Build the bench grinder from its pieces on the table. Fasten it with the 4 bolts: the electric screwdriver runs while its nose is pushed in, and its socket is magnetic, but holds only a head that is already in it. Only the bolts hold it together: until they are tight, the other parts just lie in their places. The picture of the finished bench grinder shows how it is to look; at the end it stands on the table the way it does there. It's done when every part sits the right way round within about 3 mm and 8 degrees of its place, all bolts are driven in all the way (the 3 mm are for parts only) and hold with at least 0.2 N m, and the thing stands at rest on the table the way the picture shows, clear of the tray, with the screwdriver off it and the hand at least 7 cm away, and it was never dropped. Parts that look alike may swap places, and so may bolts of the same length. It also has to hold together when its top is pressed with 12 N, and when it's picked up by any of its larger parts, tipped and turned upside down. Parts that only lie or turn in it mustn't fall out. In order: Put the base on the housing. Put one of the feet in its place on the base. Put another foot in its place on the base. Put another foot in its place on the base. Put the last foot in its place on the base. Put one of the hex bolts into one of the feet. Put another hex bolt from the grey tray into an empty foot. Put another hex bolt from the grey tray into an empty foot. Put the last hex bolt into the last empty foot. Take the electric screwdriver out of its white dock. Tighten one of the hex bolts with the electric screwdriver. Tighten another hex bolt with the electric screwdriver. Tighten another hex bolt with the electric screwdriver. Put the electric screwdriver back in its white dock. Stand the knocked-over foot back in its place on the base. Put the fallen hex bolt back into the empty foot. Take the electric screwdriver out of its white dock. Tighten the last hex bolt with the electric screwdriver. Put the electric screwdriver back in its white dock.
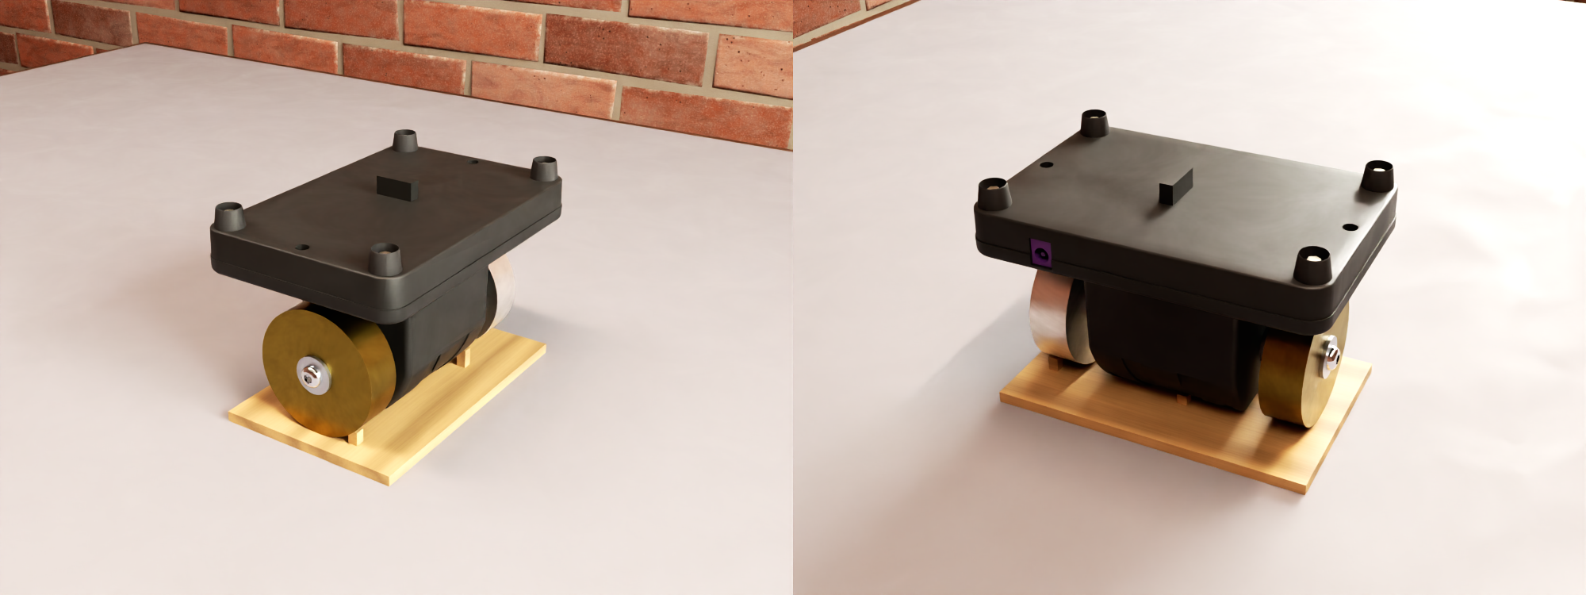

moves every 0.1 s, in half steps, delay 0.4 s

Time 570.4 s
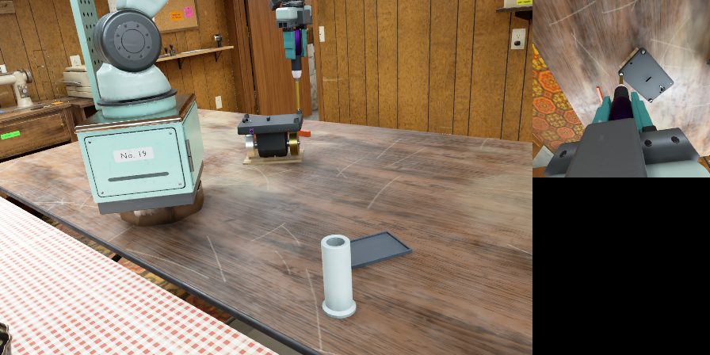C520 R519536573498600502430500429035e480438513

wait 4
R503506499
R501506498
hold
R498506499
R498506499
R497508497500500500500
R499508496501500503500
R504508495503500505500
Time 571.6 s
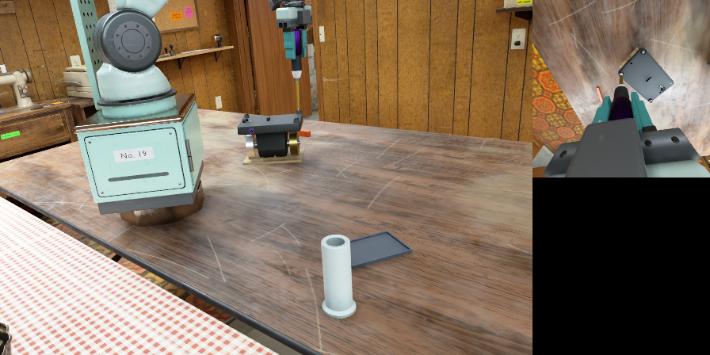C520 R519536573497600502430500429035e480438513

R506508496502500507500
R506508496502500507500
hold
R496508501497500501500
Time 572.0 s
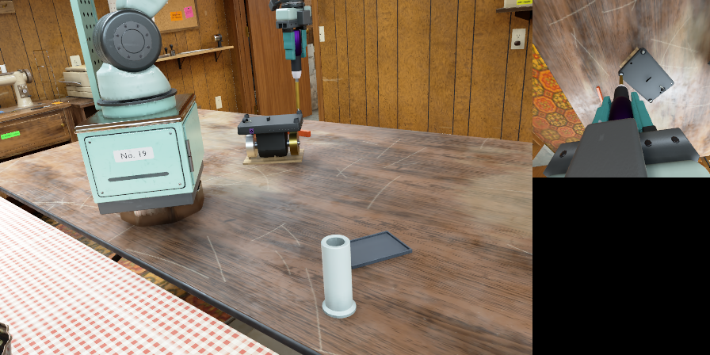C520 R519536572497600503430500429035e480438512

R491508503497498497500
R489508503496498494500
R489508503496500494500
R491510501
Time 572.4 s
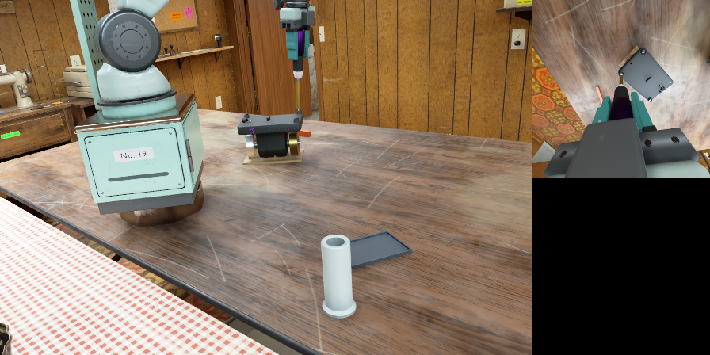C520 R521536571493600505430499429035e482439511

R494512500498500499500
R496514499
R496516499
hold
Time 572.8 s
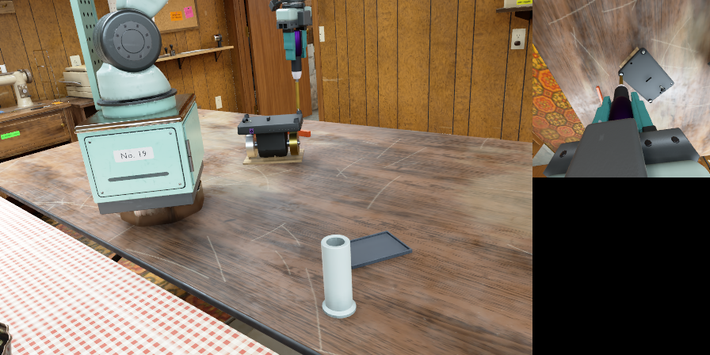C520 R519537572498600503430501428035e479438512

R496518499
R498498499
hold
hold
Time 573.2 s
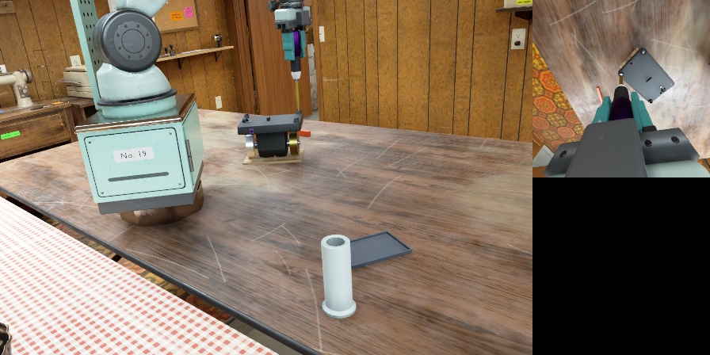C520 R519537572499600503430501428035e479438513

R498504499500500500500
R498504499
hold
hold
